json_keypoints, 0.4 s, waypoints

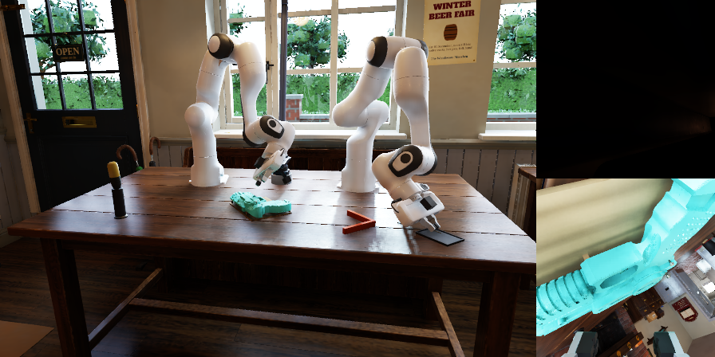R 354 -14 102, 72 -26 -64, 65 58 49, 43. L 537 582 21, 51 59 -63, -76 65 0, 6. Camera 1712 312 474, -95 -21 -25, -21 98 -2
{"right": {"points": [268.2, 18.0, 179.5, 333.9, -32.0, 86.8, 375.0, 4.8, 117.7]}, "left": {"points": [476.2, 510.8, 96.4, 527.2, 590.2, 21.1, 547.1, 573.3, 21.2]}}

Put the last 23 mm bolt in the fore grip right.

{"right": {"points": [297.9, -11.8, 192.2, 335.4, -60.9, 84.5, 388.8, -49.2, 116.4]}, "left": {"points": [473.3, 497.6, 129.2, 525.3, 572.6, 50.7, 540.6, 559.6, 51.0]}}
